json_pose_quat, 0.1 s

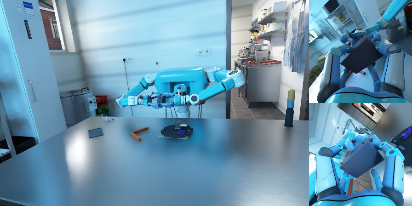R 430 -81 189, 2 100 1, -23 2 -97, 89, tips 0 -53 123, 51 0 123, 0 50 123, -51 0 123. L 431 -56 188, 0 -100 0, -97 0 23, 80, tips 0 47 123, 30 0 122, 0 -46 123, -30 0 122. Base. Camera 1599 291 483, -91 -32 -24, -31 95 -9
{"right": {"position": [0.430, -0.081, 0.189], "rotation": [0.707, -0.697, 0.089, 0.078], "gripper": 0.089, "thumb": [0.000, -0.053, 0.123], "index": [0.051, 0.000, 0.123], "middle": [0.000, 0.050, 0.123], "ring": [-0.051, 0.000, 0.123]}, "left": {"position": [0.431, -0.056, 0.188], "rotation": [0.555, 0.557, -0.437, 0.438], "gripper": 0.080, "thumb": [0.000, 0.047, 0.123], "index": [0.030, 0.000, 0.122], "middle": [0.000, -0.046, 0.123], "ring": [-0.030, 0.000, 0.122]}, "base": [0.000, 0.000, 0.000]}

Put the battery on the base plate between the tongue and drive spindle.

{"right": {"gripper": 0.081, "thumb": [0.000, -0.049, 0.123], "index": [0.047, 0.000, 0.123], "middle": [0.000, 0.045, 0.123], "ring": [-0.046, 0.000, 0.123]}, "left": {"position": [0.431, -0.055, 0.189], "gripper": 0.065, "thumb": [0.000, 0.009, 0.110], "index": [-0.014, -0.002, 0.093], "middle": [0.001, 0.004, 0.100], "ring": [0.013, -0.002, 0.094]}}
